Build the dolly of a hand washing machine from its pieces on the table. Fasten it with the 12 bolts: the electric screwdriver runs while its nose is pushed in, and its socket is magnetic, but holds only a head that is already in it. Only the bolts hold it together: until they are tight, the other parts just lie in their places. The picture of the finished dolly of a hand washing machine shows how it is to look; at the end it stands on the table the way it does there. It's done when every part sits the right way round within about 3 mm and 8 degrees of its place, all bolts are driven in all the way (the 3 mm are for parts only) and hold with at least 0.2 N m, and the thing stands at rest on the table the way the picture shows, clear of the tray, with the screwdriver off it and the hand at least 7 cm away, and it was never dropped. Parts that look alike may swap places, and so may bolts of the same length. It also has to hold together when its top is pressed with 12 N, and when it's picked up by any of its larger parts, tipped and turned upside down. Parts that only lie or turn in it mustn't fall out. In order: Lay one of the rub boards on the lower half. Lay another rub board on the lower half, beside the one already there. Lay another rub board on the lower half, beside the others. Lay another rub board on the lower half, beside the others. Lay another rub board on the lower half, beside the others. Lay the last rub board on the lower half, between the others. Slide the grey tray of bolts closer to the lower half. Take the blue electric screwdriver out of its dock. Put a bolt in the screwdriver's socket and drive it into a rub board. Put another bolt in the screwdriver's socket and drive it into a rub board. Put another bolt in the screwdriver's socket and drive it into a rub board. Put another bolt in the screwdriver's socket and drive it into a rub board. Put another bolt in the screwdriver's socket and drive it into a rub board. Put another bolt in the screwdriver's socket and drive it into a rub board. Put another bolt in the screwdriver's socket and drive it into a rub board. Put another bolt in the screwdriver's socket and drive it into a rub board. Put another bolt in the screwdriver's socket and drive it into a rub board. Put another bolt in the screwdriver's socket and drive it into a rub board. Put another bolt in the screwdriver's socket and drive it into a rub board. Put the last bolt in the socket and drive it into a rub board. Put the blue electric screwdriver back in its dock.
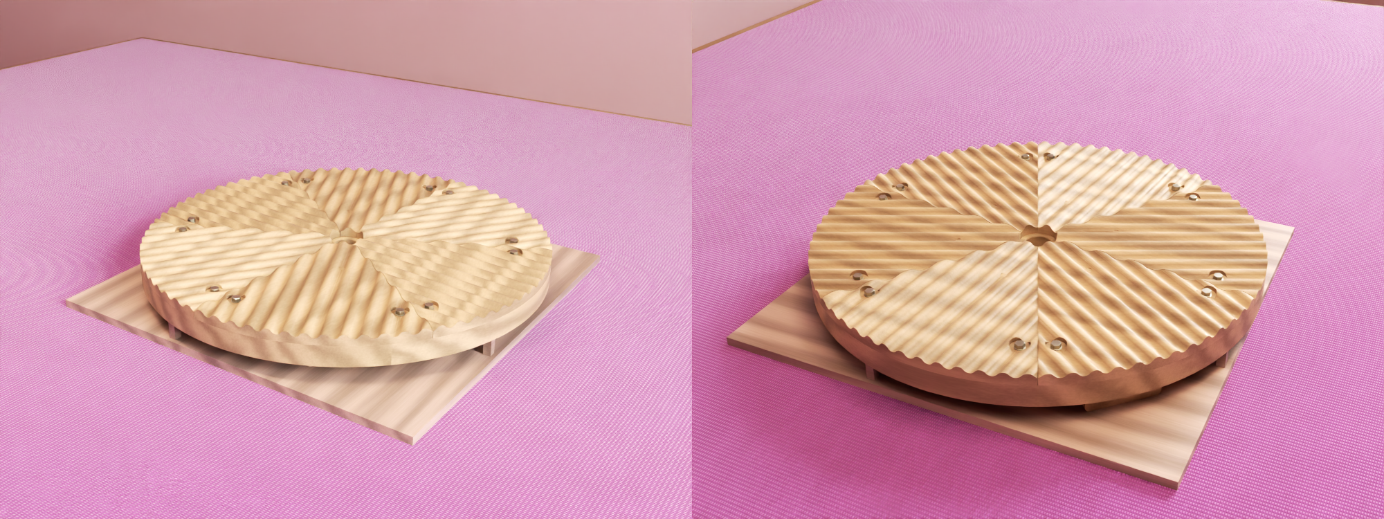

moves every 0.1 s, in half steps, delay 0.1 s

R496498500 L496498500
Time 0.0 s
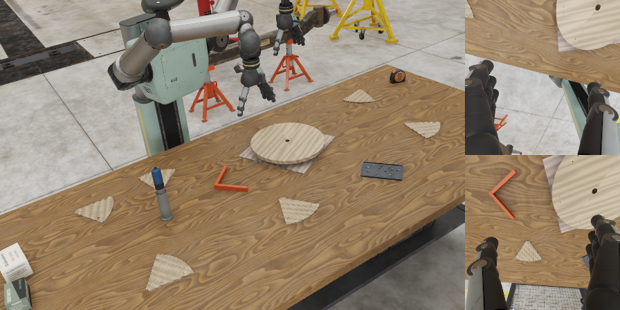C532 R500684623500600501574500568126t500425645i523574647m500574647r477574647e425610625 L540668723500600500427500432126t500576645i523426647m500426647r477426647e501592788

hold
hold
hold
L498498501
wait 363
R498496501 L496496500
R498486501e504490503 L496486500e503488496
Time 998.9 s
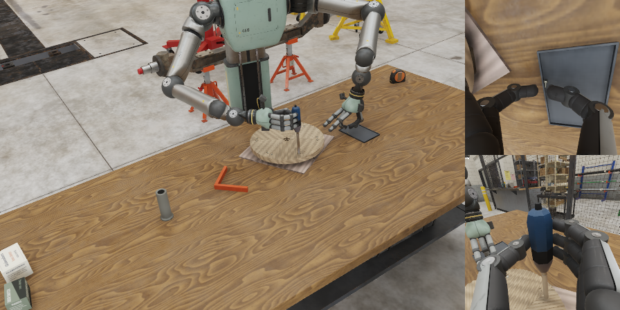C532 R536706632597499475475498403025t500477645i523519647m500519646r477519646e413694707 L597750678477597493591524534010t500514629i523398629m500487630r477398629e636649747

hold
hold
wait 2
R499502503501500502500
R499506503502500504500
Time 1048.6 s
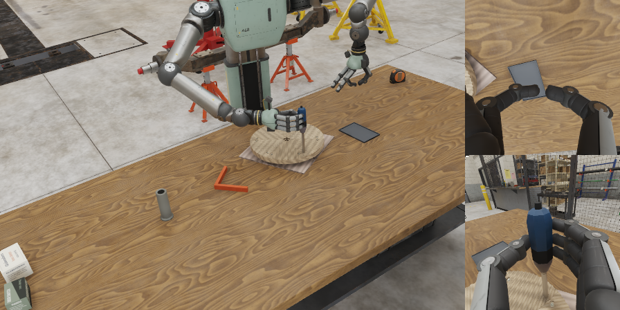C532 R541709634597500475475498403024t500477645i523519646m500519646r477519646e415673691 L612714705500600500597500526007t500513629i523398629m500489630r477398629e645623767

R496514502m500481493
Rt500529487i500481492m500480492r500479491
Rt500530486
Ri500482493m500482493
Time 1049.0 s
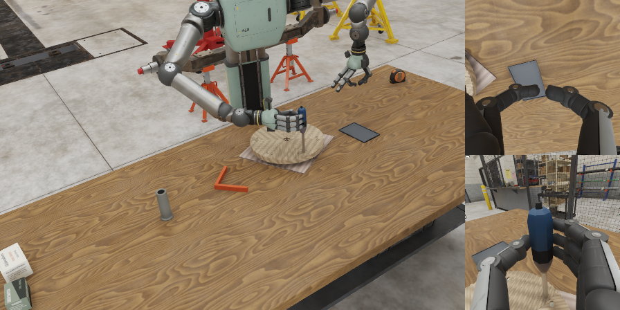C532 R541709634597500475475498403024t500477645i523520647m500519646r477519646e415673691 L612714705500600500597500526007t500513629i523398629m500489630r477398629e645623767

Rr500481492
hold
hold
hold
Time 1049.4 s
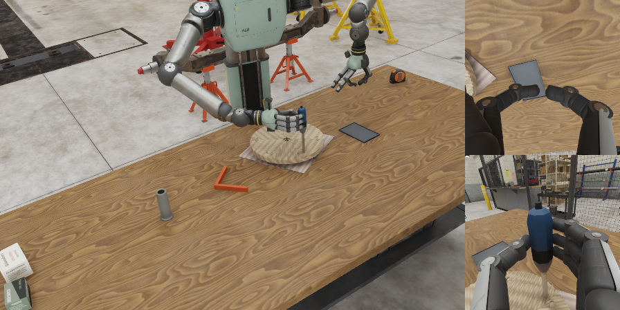C532 R541709634597500475475498403024t500477645i523519647m500519646r477519646e415673691 L612714705500600500597500526007t500513629i523398629m500489630r477398629e645623767

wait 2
R496508505 L501498502
R496498505 L505498504e499494503
R496484502 L511498508
R496472502 L516498512e502490512
R495452498i500483494 L519498515
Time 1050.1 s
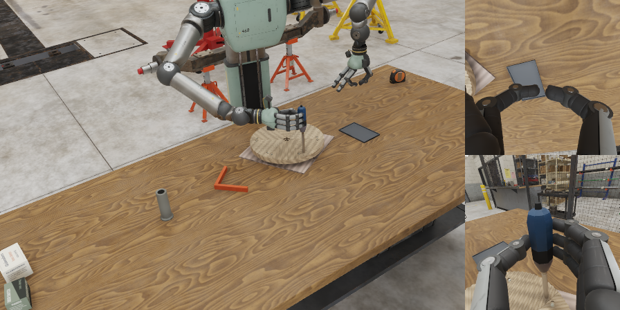C532 R541708634597501475475499403024t500477645i523519647m500519646r477519646e414672691 L613714705500600500597500526007t500513629i523398629m500489630r477398629e645623768

R486430496500502500500e481462494 L522498520
R464440488500504500500 L526498522
R437456473500508500500 L533498523
R415470462500510500500 L538500523
